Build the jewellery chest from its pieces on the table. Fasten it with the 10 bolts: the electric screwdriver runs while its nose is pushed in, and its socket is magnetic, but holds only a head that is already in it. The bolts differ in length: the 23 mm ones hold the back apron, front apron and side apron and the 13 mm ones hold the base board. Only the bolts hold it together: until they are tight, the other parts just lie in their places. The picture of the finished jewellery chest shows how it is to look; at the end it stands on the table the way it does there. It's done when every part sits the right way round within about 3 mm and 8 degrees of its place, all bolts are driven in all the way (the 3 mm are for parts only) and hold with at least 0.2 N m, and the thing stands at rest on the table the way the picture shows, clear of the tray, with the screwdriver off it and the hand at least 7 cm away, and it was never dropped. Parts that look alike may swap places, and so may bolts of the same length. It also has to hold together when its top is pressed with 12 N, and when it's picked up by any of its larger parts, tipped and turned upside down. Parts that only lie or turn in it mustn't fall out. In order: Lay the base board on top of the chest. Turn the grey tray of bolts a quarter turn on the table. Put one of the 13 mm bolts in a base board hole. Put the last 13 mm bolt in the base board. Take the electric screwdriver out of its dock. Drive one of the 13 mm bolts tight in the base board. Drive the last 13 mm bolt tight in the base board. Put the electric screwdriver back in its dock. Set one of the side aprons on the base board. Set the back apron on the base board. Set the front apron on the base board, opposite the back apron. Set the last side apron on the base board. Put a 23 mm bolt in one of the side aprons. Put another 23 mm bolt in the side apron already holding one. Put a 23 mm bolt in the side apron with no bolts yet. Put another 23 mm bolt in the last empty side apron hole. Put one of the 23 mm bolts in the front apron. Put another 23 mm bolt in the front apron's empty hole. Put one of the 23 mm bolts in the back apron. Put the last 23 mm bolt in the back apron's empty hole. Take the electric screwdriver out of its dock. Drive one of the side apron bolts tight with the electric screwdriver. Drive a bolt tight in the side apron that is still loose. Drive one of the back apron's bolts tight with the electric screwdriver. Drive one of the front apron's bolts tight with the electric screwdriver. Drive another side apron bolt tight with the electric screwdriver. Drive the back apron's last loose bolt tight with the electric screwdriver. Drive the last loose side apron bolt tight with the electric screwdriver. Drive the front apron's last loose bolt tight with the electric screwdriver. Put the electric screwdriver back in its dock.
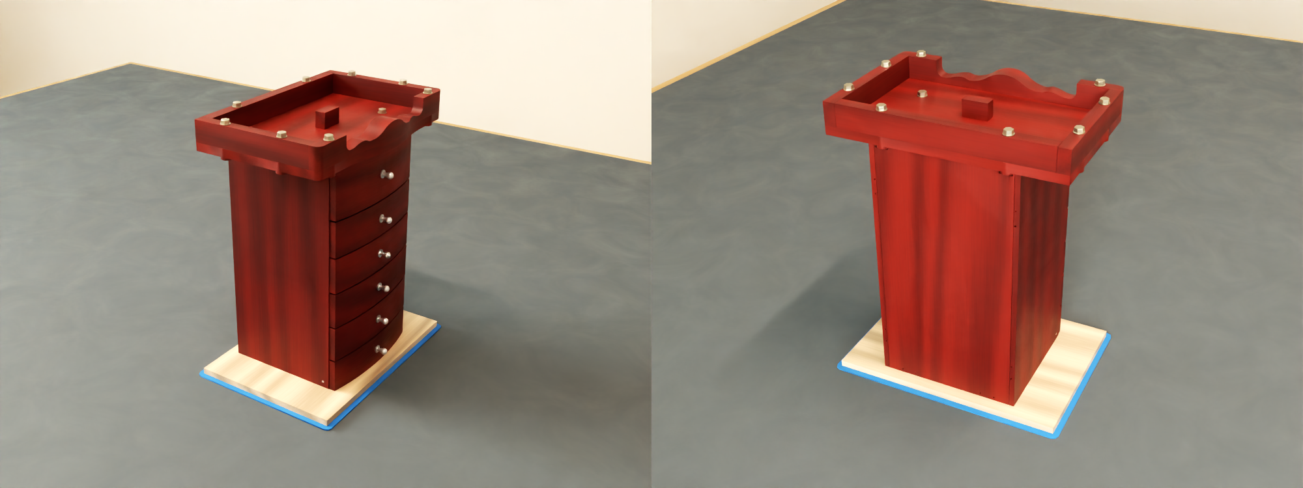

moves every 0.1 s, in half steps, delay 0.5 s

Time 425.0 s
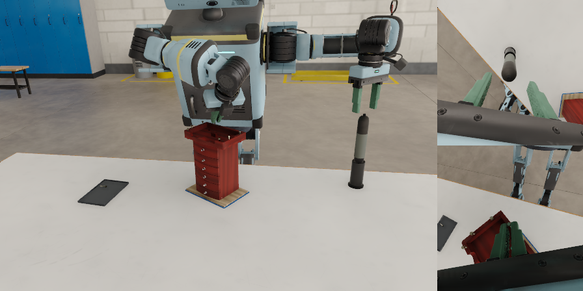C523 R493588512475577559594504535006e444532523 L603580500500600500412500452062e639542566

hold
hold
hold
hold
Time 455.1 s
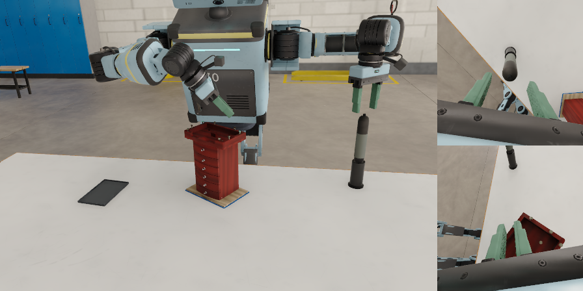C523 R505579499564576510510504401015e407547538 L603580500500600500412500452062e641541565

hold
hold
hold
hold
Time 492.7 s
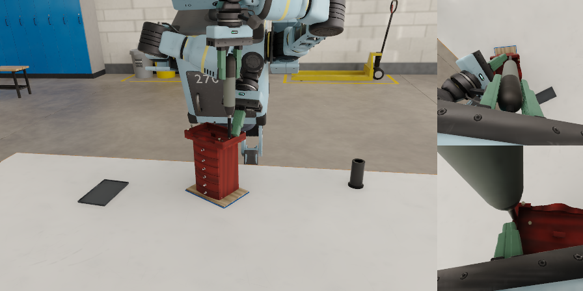C523 R506590484473576441409500541000e449528534 L504549483496600498412496452032e574514513

hold
hold
hold
hold
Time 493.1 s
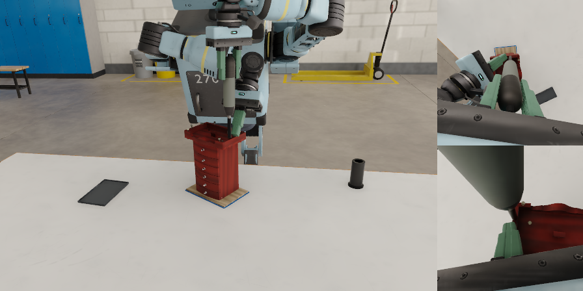C523 R506590484473576441409500541000e449528534 L503549483497600498412496452032e573515513

L500514497
hold
hold
hold
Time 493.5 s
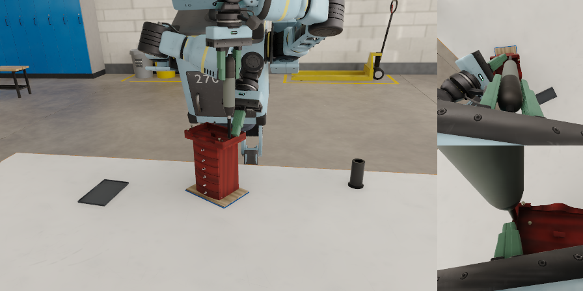C523 R506590484473576441409500541000e449528534 L503549483497600498412496452032e573515513

hold
hold
hold
L500514497
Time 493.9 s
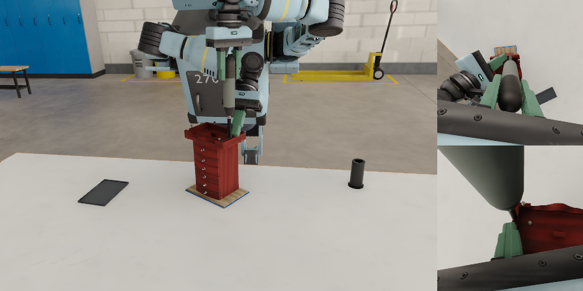C523 R506590484473576441409500541000e449528534 L503550483497600498412496452032e574515513

hold
hold
hold
hold
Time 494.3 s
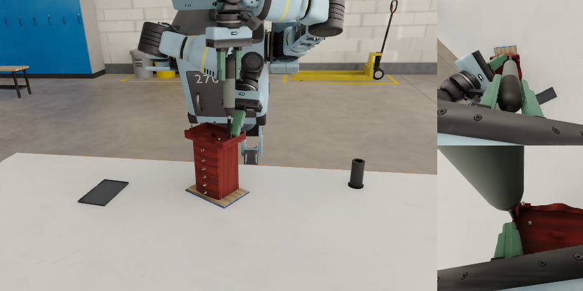C523 R506590484473576441409500541000e449528534 L503550483497600498412496452032e574515513

hold
hold
L500514497
hold
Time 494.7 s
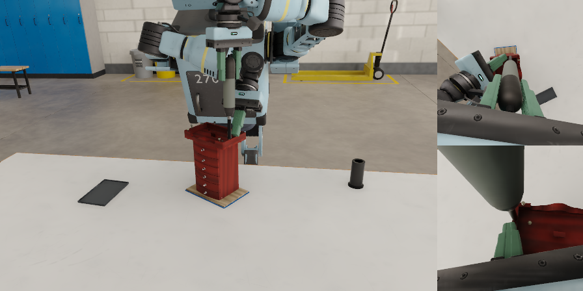C523 R506590484473576441409500541000e449528534 L503550483497600498412496452032e574515513

hold
hold
hold
hold
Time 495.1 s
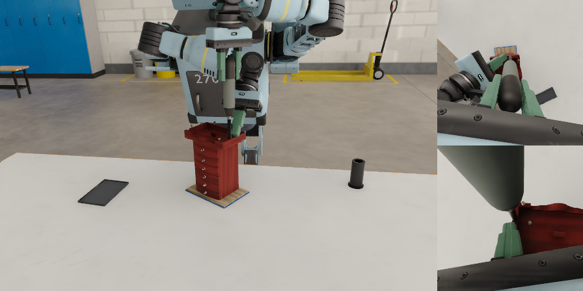C523 R506590484473576441409500541000e449528534 L503550483497600498412496452032e574515513

hold
Le484586472
hold
hold
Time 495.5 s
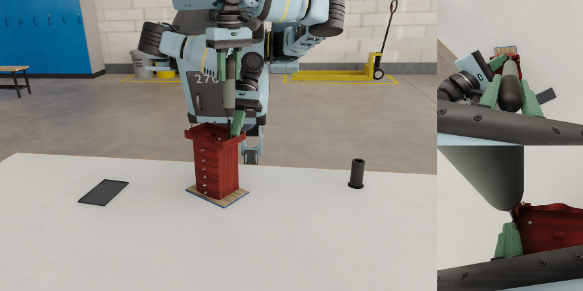C523 R506590484473576441409500541000e449528534 L503550483497600498413496451032e574515513

hold
L500512497
hold
hold
